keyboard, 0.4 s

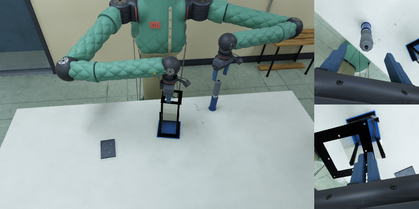R 53 863 873, -1 100 0, -15 0 -99, 5. L 338 850 1044, 0 100 -1, -78 -1 -62, 76. Base. Camera 1114, 0 72 70, 100 1 0

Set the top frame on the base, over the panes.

R> d17 f22 s3 q2 x5 L> a1
